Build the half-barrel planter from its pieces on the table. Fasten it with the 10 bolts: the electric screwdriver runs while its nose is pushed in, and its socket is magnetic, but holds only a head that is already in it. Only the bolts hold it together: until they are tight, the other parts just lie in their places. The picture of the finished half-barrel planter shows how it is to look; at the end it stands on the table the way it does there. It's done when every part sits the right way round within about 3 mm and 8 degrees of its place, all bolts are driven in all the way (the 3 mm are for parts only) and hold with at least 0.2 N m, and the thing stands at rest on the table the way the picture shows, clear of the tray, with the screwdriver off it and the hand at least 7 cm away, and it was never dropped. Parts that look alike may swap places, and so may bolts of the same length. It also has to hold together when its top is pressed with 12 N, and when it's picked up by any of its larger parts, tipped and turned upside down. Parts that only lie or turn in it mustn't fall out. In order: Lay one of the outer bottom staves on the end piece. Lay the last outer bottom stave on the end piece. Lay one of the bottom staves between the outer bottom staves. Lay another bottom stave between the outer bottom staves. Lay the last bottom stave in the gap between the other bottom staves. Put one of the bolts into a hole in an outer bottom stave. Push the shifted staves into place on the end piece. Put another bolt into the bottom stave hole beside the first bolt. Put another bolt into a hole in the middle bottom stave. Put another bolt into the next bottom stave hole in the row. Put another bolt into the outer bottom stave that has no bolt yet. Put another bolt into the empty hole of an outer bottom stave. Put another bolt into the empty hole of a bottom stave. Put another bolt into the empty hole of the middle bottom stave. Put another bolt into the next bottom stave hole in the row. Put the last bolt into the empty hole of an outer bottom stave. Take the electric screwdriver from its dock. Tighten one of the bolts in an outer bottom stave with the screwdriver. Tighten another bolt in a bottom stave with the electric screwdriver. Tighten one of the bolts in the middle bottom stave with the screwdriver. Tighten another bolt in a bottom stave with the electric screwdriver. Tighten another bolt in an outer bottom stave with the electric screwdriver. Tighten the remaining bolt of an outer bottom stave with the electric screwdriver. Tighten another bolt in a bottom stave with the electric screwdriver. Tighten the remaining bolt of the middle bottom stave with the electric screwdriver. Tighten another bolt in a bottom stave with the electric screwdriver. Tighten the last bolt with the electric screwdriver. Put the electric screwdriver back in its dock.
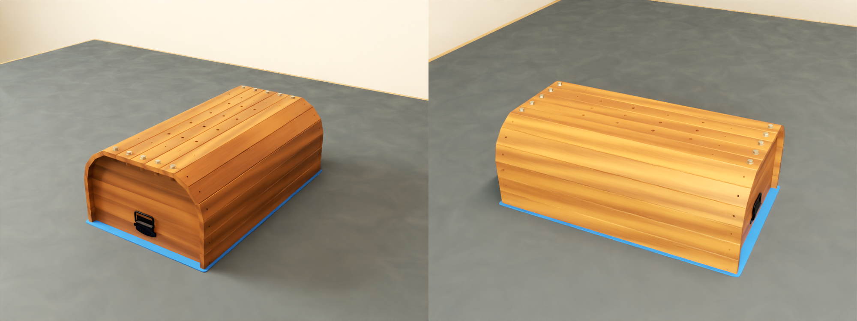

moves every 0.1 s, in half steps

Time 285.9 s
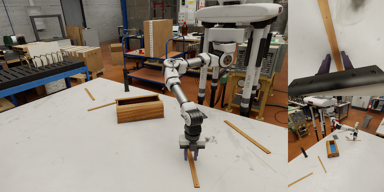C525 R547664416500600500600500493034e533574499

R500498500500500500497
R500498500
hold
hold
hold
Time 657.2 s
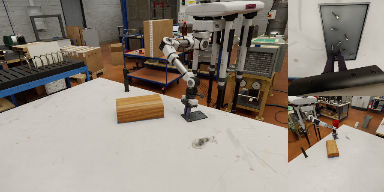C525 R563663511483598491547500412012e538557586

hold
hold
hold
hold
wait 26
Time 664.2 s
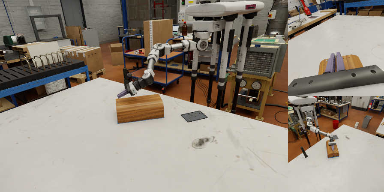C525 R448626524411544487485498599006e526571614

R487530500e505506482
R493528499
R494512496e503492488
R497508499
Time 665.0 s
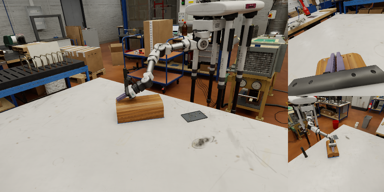C525 R447631524411544487485499599006e527571610

hold
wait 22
R498502501
R498502501501500497500
hold
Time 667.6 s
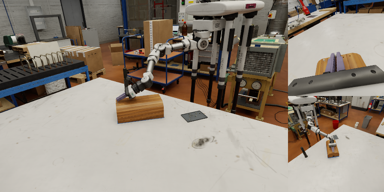C525 R446631524412545487485499599006e527571610

hold
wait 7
R500504500
R500506500
R500506500
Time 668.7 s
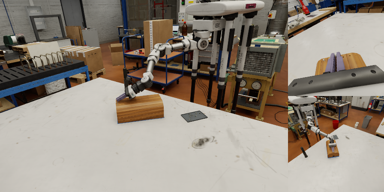C525 R446632524412545487485499599006e527571610

R500506500
hold
R500506500
hold
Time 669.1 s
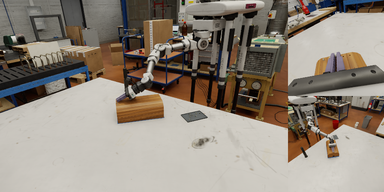C525 R446633524412545487485499599006e527572610

hold
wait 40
R500500500500500500514
R500500500500500500506
hold
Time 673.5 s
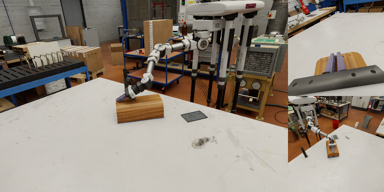C525 R446633524412545487485499599016e527572610

hold
hold
hold
R502498499
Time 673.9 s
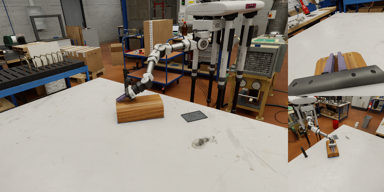C525 R446633524412545487485499599012e527572610

R507486501
R512474501502498499500
R516468501510494497500
R523472498519490498500
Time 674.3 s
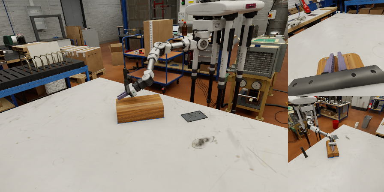C525 R449628524412546487483495598012e526568611

R534472497530484497500
R542472495538476495500
R548476494544470494500e504438503
R555484493548466494500
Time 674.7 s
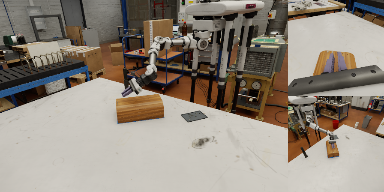C525 R458623523416553485465470589012e526558613

R558492492551464495500
R557494494550464493500
R558496496548464494500
R556496497548462494500
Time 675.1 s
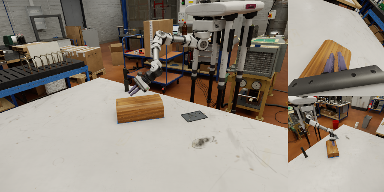C525 R470621522422561484444444561012e528548612

R557500494547460495500
R559502494545460496500e504484503
R559504494544458494500
R557506494544456494500e502486504
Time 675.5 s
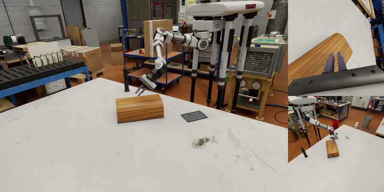C525 R482622520429569483429433521012e529543612

R557504494542454495500e498496505
R560508495540454496500
R557508494540454496500
R559506494538454497500e503494496
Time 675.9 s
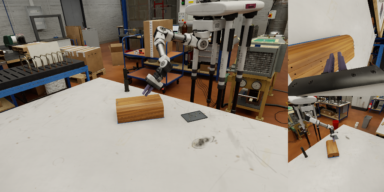C525 R494623519437576482428434477012e530540612

R561508493538452497500e497508504
R558512496536450496500
R558512496534450497500
R558510496534450497500
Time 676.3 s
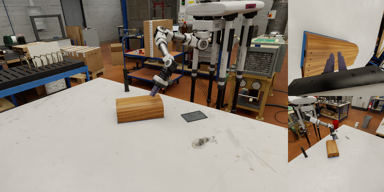C525 R507626518445581481442447439012e530540611

R559512494532448498500e497510499
R559514494531446496500
R558516496530446497500
R557512494530446497500
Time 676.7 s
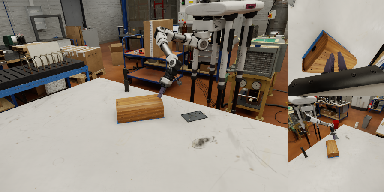C525 R519628517454587480470464412012e530540610

R560514495528446498500
R560514495525444497500
R560518495525444497500
R562518494523444498500
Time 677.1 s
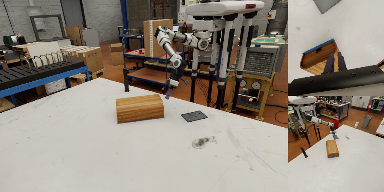C525 R532632516464591481507482402012e531539607

R559520494521442498500
R557520494519442498500
R557522494518442496500
R559522494518442496500
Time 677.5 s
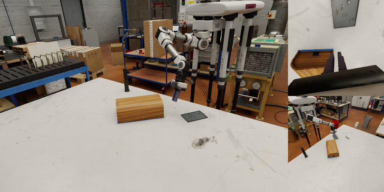C525 R544636515474594480547495412012e532540604

R560522495517440498500
R560522495514440497500
R560526495513440498500
R558528496512440497500
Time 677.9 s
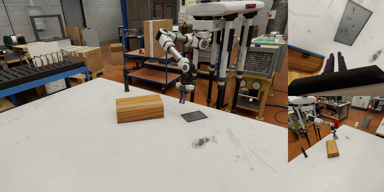C525 R556641515483597481579502439012e533543600

R560528495510440497500
R559528494507440497500
R560530495505438497500
R557532494505438497500
